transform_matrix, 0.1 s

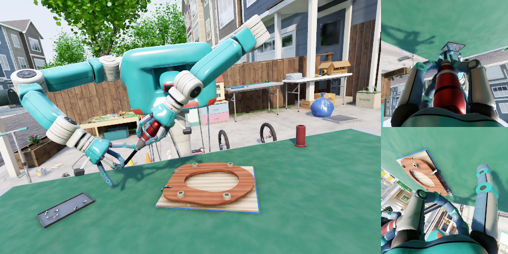R 411 -204 114, -7 70 -71, -99 -10 0, 0, tips 0 -5 110, 78 0 121, 0 6 111, -75 0 122. L 421 -112 202, -10 -71 -70, 90 23 -36, 28, tips 0 24 122, 18 0 122, 0 -18 123, -24 0 122. Base. Camera 1055 -23 382, -96 8 -25, 12 99 -12
right matrix: 0.073 -0.995 -0.072 0.411 -0.705 -0.102 0.702 -0.204 -0.705 0.000 -0.709 0.114; gripper: 0.000; thumb: 0.000 -0.005 0.110; index: 0.078 0.000 0.121; middle: 0.000 0.006 0.111; ring: -0.075 0.000 0.122
left matrix: -0.419 0.902 -0.102 0.421 0.668 0.231 -0.707 -0.112 -0.615 -0.364 -0.700 0.202; gripper: 0.028; thumb: 0.000 0.024 0.122; index: 0.018 0.000 0.122; middle: 0.000 -0.018 0.123; ring: -0.024 0.000 0.122
base: 0.000 0.000 0.000

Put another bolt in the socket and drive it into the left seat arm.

right matrix: 0.075 -0.995 -0.071 0.411 -0.704 -0.104 0.703 -0.201 -0.707 -0.003 -0.708 0.115; thumb: 0.000 -0.005 0.111; middle: 0.000 0.005 0.111
left matrix: -0.418 0.902 -0.104 0.421 0.669 0.229 -0.707 -0.113 -0.614 -0.365 -0.700 0.202; gripper: 0.014; thumb: 0.001 -0.006 0.103; index: -0.019 0.002 0.092; middle: 0.004 0.018 0.095; ring: 0.016 0.002 0.090
